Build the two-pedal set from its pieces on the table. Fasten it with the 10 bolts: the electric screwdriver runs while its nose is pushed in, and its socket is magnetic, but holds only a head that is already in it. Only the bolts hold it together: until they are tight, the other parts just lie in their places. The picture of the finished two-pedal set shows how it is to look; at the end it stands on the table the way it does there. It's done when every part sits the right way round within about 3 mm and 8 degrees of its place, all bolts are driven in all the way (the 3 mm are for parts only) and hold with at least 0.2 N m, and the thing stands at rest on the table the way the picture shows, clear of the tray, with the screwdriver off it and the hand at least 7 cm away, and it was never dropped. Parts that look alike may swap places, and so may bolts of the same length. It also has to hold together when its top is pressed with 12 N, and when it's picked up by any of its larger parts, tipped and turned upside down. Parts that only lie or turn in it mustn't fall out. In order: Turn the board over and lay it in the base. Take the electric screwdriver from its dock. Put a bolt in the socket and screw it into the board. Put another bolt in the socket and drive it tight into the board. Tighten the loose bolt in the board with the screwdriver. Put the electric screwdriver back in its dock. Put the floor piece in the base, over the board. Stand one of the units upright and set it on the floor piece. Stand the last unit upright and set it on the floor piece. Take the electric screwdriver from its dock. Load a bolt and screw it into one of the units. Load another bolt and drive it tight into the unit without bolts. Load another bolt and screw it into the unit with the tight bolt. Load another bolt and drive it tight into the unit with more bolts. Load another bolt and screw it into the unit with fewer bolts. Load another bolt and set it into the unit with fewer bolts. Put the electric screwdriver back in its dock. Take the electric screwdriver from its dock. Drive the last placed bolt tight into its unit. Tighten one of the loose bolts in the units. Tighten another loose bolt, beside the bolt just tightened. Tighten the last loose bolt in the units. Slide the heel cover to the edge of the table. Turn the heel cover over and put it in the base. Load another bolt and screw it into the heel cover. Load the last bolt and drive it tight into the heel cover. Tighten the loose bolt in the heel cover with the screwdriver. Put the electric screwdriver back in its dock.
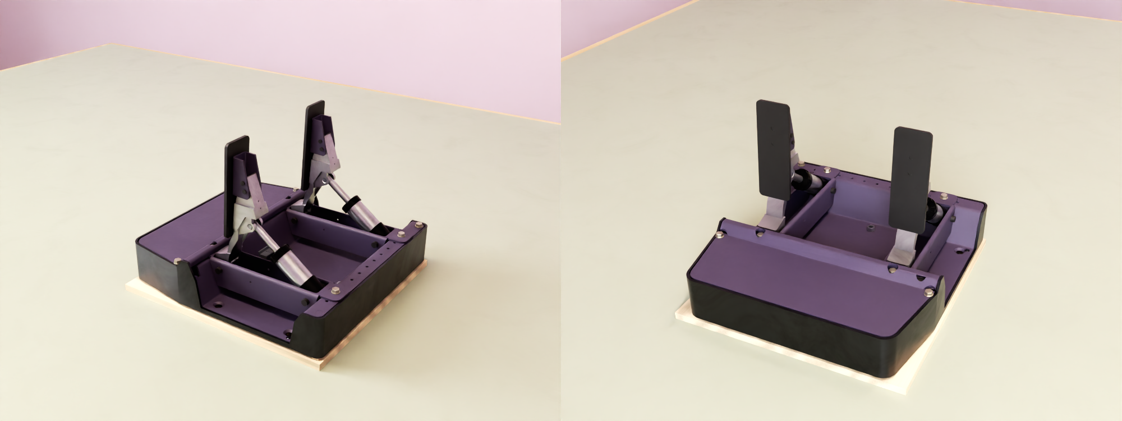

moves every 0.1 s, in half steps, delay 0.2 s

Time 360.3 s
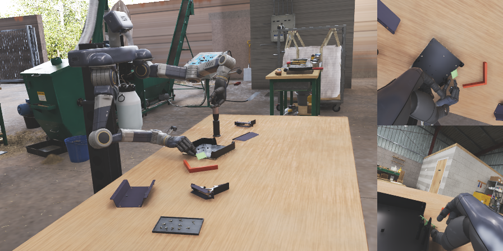C514 R499639677569567474538435434009t515530624i515564625m507544574r490541566l479539560e389611665 L525582695432543440469410471009t515471625i515436625m506456574r490460566l479461559e505552780

R512504496
R508500496
R503500499t500504500i501495500
hold
R497500503
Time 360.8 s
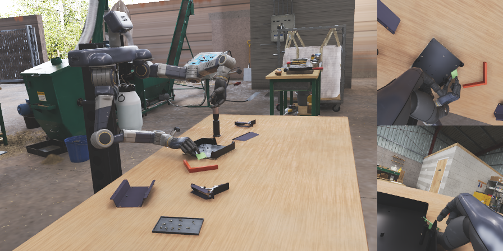C514 R503640676569567474538435434009t515530624i515564625m507544574r490541566l479539560e390612668 L525582695432543440469410471009t515471625i515436625m506456574r490460566l479461559e505552780

Rt499503500i500495500
R497500503t499503500i500496500
Ri500495500
Rt500503500i501495500
Rt500503500i500495500
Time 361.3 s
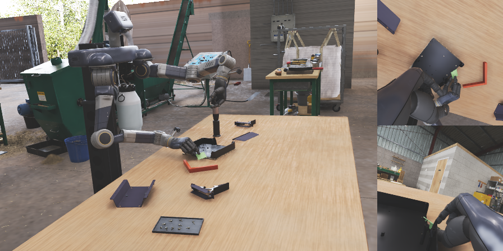C514 R503640676569567474538435434001t515535624i516557626m507544574r490541566l479539560e390613668 L525582695432543440469410471009t515471625i515436625m506456574r490460566l479461559e505552780

Rt500503501
Rt500504500i500499499
Rt501503499i501495498
Rt501507497i502491497m500500498r500500498l500500498
Rt501511496i502489496m500500497r500500497
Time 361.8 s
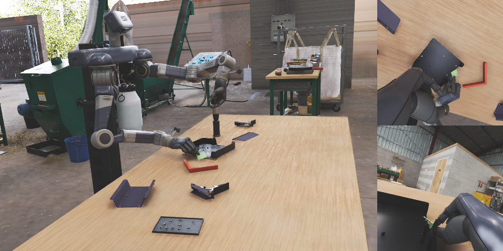C514 R503640676569567474538435434000t515538625i516552626m507544574r490541566l479539560e390613668 L525581695432543440469410471009t515471625i515436625m506456574r490460566l479461559e505552780

Rt501513495i501492496m500500497l501500497
Rm500500497r500500497
R497488501t501512496m500500497r500500497l501501497
R498474499m500500497
R497466497t501512496i501494498m500500497r500500497l500500498
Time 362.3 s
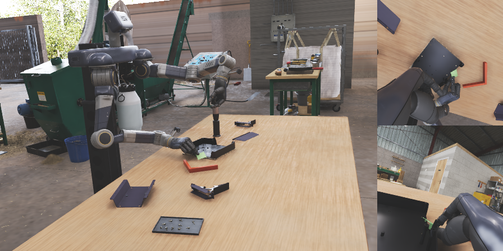C514 R503640676569567473538435434000t515537624i517549625m507544571r490541563l479539557e390613668 L525582695432543441469410471009t515471625i515436625m506456574r490460566l479461559e505552780

R497464497t501513496m500500497l500500498
R497464497m500500497r500501497l500500498
R497464497t502511496i501493497m500500497l500500498
R496474499t502509497r500501498l500501498e495500502
Rm500501498r499501498
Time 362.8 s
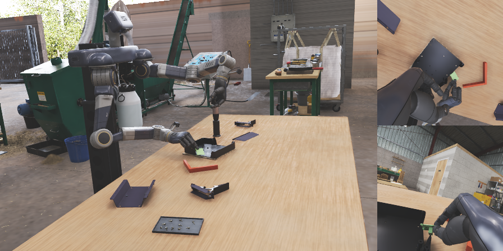C514 R503632675569567474538435434000t515539624i517550625m507544566r490541559l479540553e389612666 L525582695432543440469410471009t515471625i515436625m506456574r490460566l479461559e505552780

Rl500501499
Rr499501499l500501499
Rr500501499
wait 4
Ri501494497
hold
hold
Rt503510496
hold
Rt503511496i501495498
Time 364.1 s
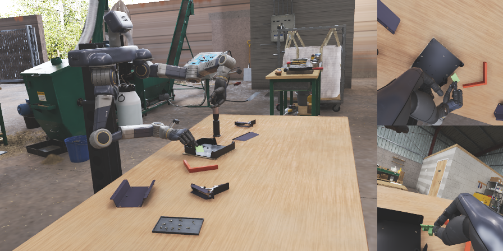C514 R502629675569567474538435434000t515539624i517548625m507545563r490543556l478542551e388612666 L525582695432543440469410471009t515471625i515436625m506456574r490460566l479461559e505552780

hold
hold
hold
hold
hold
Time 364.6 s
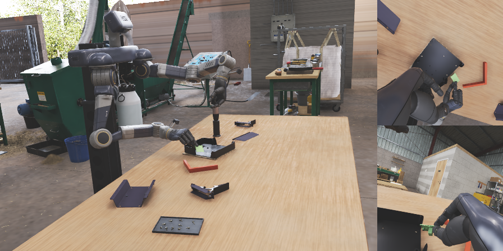C514 R502629675569567474538435434000t515538624i517548625m507545563r490543556l478542551e388612666 L525582695432543440469410471009t515471625i515436625m506456574r490460566l479461559e505552780

hold
hold
hold
hold
hold
hold
hold
hold
hold
hold
hold
Rt503512496
hold
hold
Rt503511496
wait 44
Rt503512496
hold
hold
hold
hold
hold
hold
Rt503511496
hold
hold
hold
hold
hold
hold
hold
hold
hold
hold
hold
hold
hold
Rt503512496
hold
hold
Rt503511496
hold
hold
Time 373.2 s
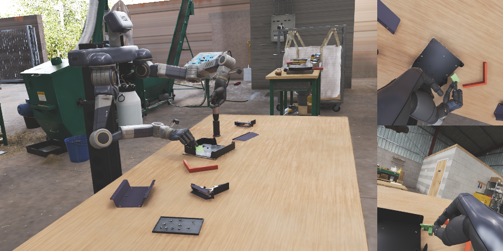C514 R502629675569567474538435434000t516539623i517549625m507545563r490543556l478542551e388612666 L525582695432543440469410471009t515471625i515436625m506456574r490460566l479461559e505552780

hold
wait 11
Rt503512496
hold
hold
Rt503511496
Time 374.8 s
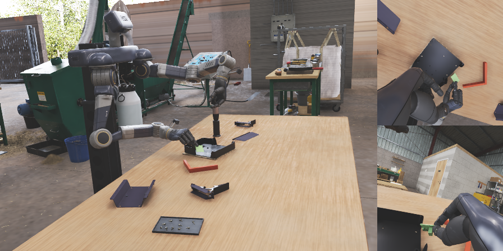C514 R502629675569567474538435434000t516539623i517549625m507545563r490543556l478542551e388612666 L525582695432543440469410471009t515471625i515436625m506456574r490460566l479461559e505552780

hold
hold
hold
hold
hold
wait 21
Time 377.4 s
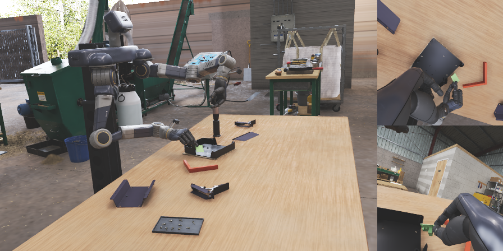C514 R502629675569567474538435434000t516539623i517550625m507545563r490543556l478542551e388612666 L525582695432543440469410471009t515471625i515436625m506456574r490460566l479461559e505552780

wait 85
L496494511501496498500t500502500i500498500
L497484528500490494500
L496472554501482485500t500502500i500497500e508500575
R497498501 L495458576503474480500
L494448591503468478500
L495444594503466478500
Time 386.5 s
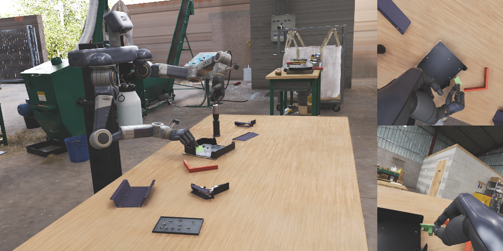C514 R502629675569567474538435434000t516539623i517550625m507545563r490543556l478542551e388612666 L525576705445550433464413465013t515473625i515434625m506456574r490460566l479461559e506552795

L496446592503468478500
L497448588504468476500e479476584
Re501498504 L494458572503472480500
L491478544503480486500
L491502507503490492500
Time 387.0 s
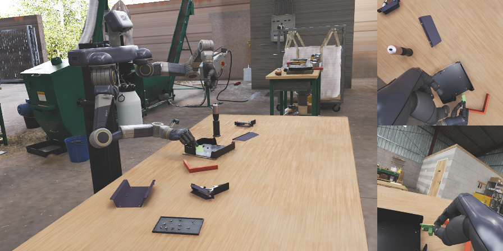C514 R502629675569567474538435434000t516539623i517550625m507545563r490543556l478542551e388611666 L525563728480560422459423451013t515473625i515433625m506456574r490460566l479461559e501548819

L491518476501496496500
L490528463e507504479
L490524467
L492514480
hold
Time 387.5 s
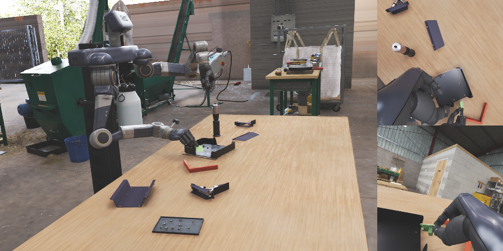C514 R502629675569567474538435434000t516539623i517550625m507545563r490543556l478542551e388611666 L524567725486561422459425448013t515473625i515433625m506456574r490460566l479461559e501549818

hold
L497498501
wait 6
R499492502494498504500
R501482504489496513500
R505470510481494523500
